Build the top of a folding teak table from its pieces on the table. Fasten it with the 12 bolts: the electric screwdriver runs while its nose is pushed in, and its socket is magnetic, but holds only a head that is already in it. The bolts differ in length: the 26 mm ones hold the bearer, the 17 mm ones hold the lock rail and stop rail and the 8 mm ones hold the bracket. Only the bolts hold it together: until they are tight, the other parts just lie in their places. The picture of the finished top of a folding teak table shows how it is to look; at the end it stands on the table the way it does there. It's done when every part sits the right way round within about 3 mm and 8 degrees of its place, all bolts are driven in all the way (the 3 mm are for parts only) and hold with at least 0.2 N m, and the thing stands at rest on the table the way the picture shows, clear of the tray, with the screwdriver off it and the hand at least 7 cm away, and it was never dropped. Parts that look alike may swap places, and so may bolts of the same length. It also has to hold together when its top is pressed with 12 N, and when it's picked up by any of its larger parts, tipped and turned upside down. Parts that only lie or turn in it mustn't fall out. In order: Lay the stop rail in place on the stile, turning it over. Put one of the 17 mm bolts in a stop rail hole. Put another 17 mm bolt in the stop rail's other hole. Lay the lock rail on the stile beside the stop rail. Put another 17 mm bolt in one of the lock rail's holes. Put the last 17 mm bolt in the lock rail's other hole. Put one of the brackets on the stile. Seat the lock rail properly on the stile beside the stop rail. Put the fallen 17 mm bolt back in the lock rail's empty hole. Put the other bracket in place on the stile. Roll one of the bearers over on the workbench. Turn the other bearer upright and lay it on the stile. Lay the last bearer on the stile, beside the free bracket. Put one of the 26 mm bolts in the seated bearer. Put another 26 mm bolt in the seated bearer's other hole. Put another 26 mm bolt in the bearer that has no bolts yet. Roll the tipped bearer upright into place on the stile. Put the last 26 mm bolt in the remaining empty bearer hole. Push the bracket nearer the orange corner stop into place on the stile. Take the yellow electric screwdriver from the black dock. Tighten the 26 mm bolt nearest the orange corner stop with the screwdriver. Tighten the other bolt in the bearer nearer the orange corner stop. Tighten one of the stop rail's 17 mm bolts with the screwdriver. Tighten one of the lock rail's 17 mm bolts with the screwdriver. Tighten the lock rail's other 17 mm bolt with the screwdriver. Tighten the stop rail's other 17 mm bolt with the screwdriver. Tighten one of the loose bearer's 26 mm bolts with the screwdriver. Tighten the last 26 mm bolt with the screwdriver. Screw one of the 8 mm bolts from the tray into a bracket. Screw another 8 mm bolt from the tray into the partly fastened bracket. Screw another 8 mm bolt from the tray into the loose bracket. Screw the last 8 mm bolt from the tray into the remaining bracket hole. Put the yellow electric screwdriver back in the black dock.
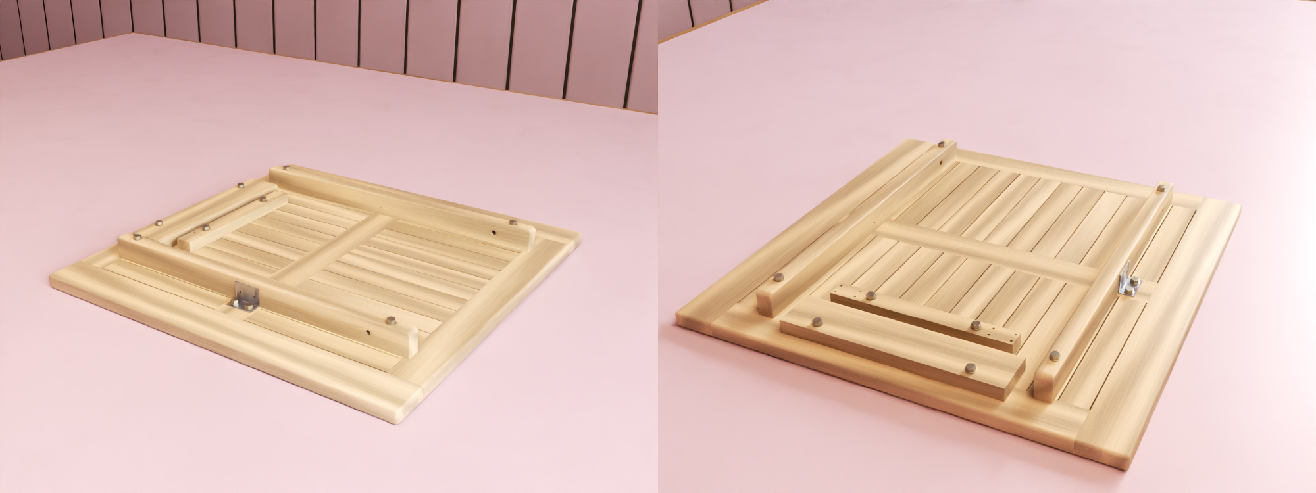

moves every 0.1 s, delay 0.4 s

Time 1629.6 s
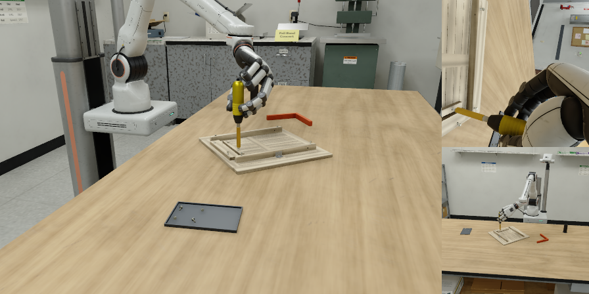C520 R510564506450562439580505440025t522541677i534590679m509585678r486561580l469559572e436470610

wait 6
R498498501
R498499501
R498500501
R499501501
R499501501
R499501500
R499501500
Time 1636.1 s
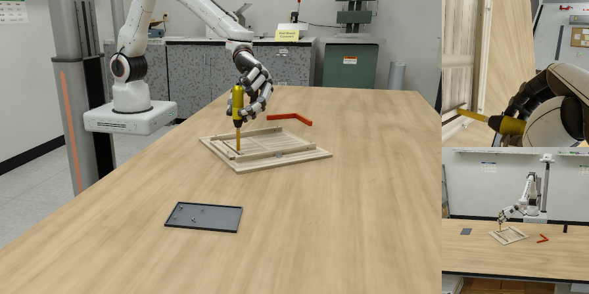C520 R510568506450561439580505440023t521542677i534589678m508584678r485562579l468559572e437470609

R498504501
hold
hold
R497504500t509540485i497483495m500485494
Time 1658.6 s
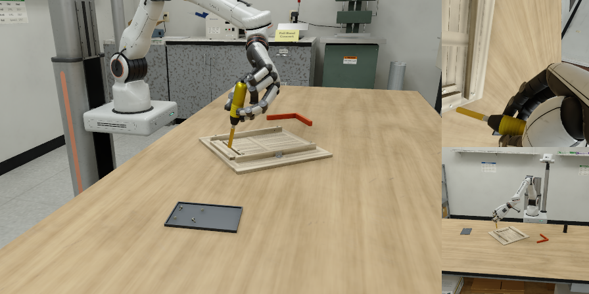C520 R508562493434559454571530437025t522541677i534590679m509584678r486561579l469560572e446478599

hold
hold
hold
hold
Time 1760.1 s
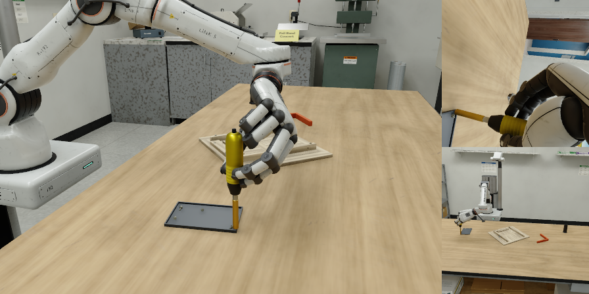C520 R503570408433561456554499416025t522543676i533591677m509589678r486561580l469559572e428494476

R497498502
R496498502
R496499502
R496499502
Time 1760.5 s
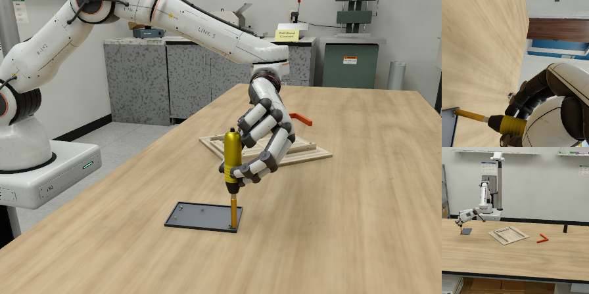C520 R502570409433560456554499416025t522543676i533591677m509589678r486561580l469559572e428493477

R496499502
R496498502
R496498501
R496499500
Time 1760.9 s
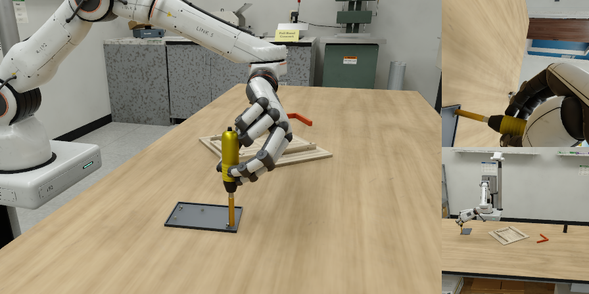C520 R501570410433561456554499416025t522543676i533591677m509589678r486561580l469559572e427492477

R496499500
R495498500
R495498500
R496498500
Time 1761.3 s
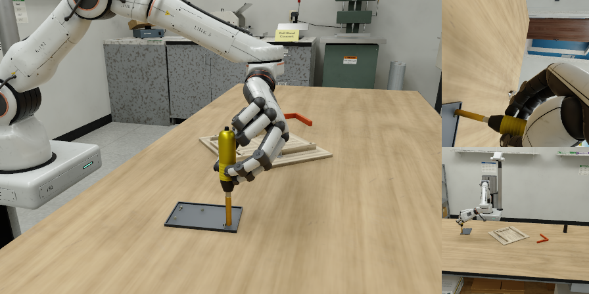C520 R500570411433561456554499416025t522543676i533591677m509589678r486561580l469559572e426491478

R498497500
R499494500
R499491500
R499489500
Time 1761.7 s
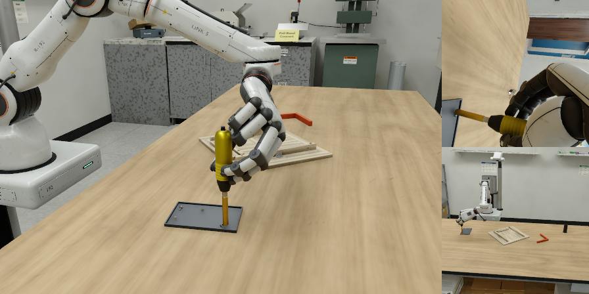C520 R498570411433561456554499416025t522543676i533591677m509589678r486561580l469559572e424490478

R499492500
hold
hold
hold
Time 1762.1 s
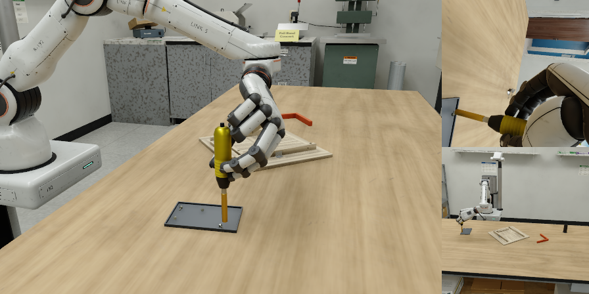C520 R498568411433561456554499416025t522543676i533591677m509589678r486561580l469559572e424489478

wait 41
R499498500500501499500
R498498501500502498500
R497498501500505496500
R496498502500508494500
R495497503501511492500
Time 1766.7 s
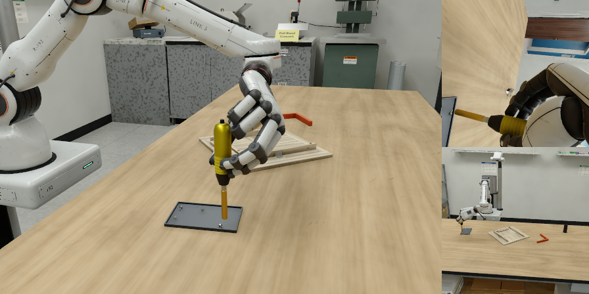C520 R498567411433561457554499416025t522543676i533591677m509589678r486561580l469559572e423489478

R493497504501514491500
R492497504501515490500
R492498505501515489500
R492498505501515489500
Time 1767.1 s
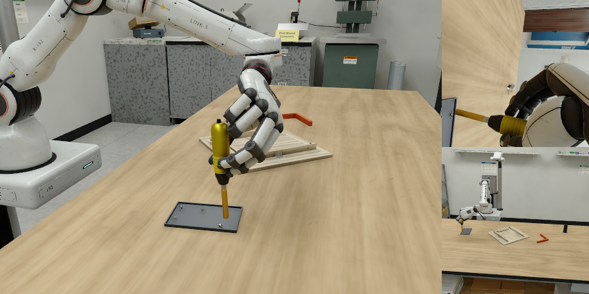C520 R497567412434564461548496412025t522543676i533591677m509589678r486561580l469559572e423489477

R492499505501515490500
R492500504501516490500
R492500504501515490500
R491500504501515490500
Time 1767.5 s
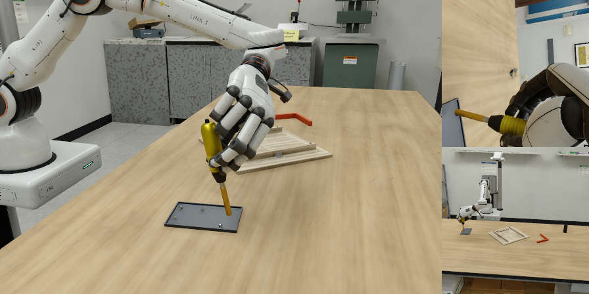C520 R494567415438575476526491404025t522543676i533591677m509589678r486561580l469559572e423489476

R490500505501515490500
R491500505501515490500
R491500505501515490500
R491501505501515490500
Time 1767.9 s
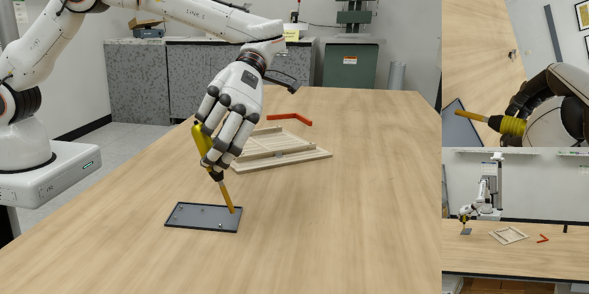C520 R492568418448585491502490401025t522543676i533591677m509589678r486561580l469559572e421487475

R490501506501515490500
R490502506501515490500
R490502505501515489500
R490503505501515489500
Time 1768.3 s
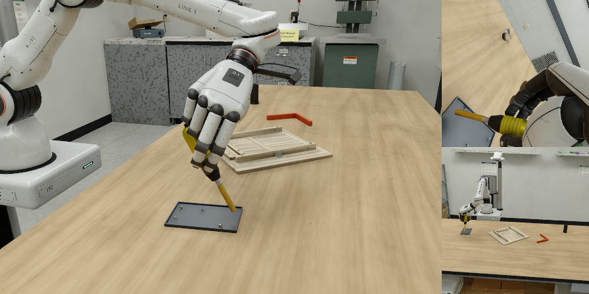C520 R489569421462592502477493403025t522543676i533591677m509589678r486561580l469559572e418484474

R490502506501515490500
R490503506501515490500
R490503506501515490500
R490504506501515490500
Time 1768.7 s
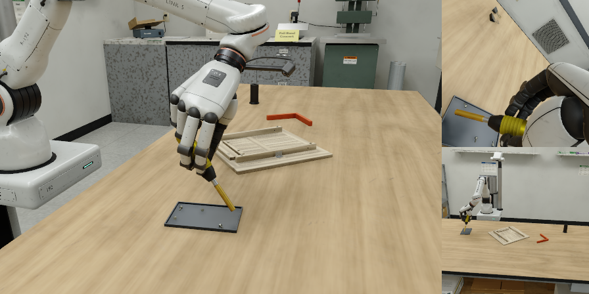C520 R486571424479597510455500411025t522543676i533591677m509589678r486561580l469559572e413480473

R490504506501515490500
R490505507501515489500
R490505507501515489500
R489505507501515490500
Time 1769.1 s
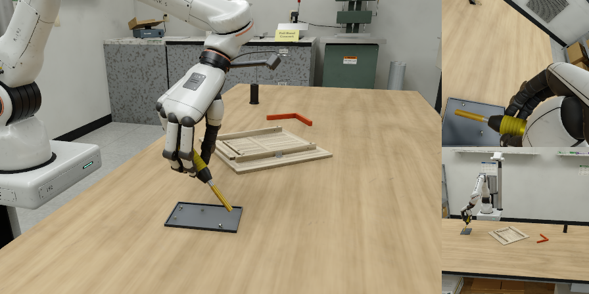C520 R483574427498599514436509424025t522543676i533591677m509589678r486561580l469559572e406476473

R490506507501514490500
R491507507501513491500
R492507506501511492500
R493506504501508494500
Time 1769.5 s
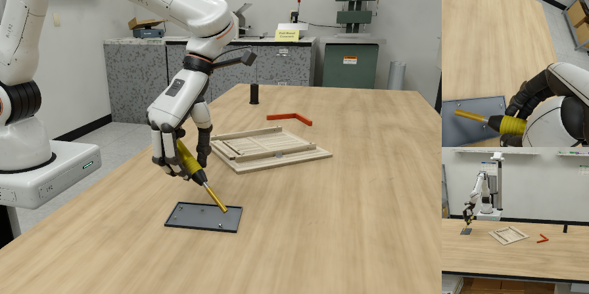C520 R481576429516598513424520438025t522543676i533591677m509589678r486561580l469559572e398471474

R495504502501505497500
R497502501500502499500
hold
hold
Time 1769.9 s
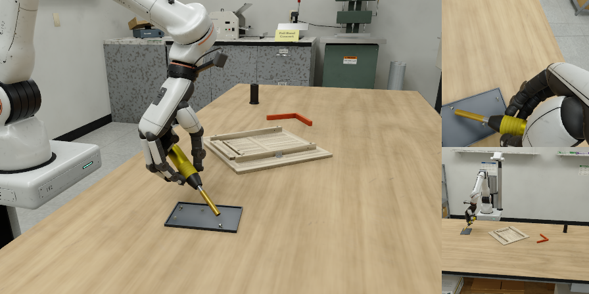C520 R478580433534594508417534457025t522543676i533591677m509589678r486561580l469559572e391468476

hold
hold
hold
hold
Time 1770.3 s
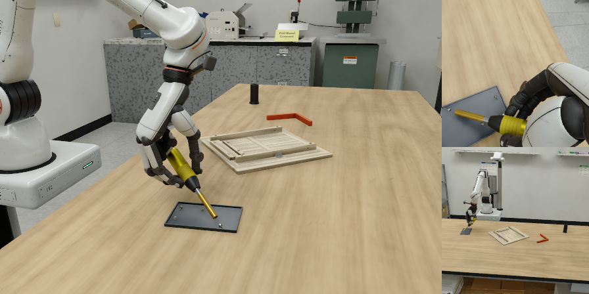C520 R477582433538592506416537461025t522543676i533591677m509589678r486561580l469559572e390468476

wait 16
R500501500499501498500
R500505500497501497500
R499507500496501497500
R499505500
R499503500
R500502499
